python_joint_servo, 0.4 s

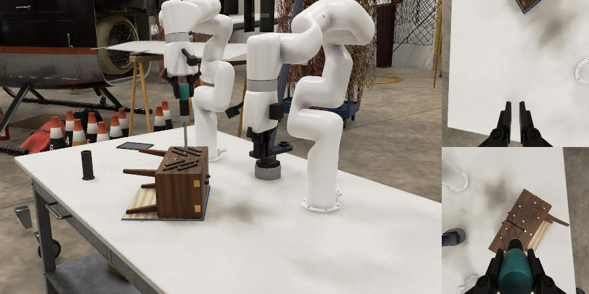R joints 6 -15 32 109 18 75 132, 366 6 374, 3 22 -97, 99 -13 0, 36. L joints -18 -26 2 133 1 73 89, 393 425 281, 1 0 -100, -96 -27 -1, 12. Camera 1191 1366 635, -56 -78 -27, -81 58 -2
right.servo_j([0.107, -0.270, 0.558, 1.906, 0.312, 1.312, 2.301])
right.gripper.move(0.036)
left.servo_j([-0.311, -0.453, 0.030, 2.323, 0.011, 1.268, 1.558])
left.gripper.move(0.012)

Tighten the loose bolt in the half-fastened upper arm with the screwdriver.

right.servo_j([0.107, -0.279, 0.551, 1.919, 0.317, 1.310, 2.289])
right.gripper.move(0.027)
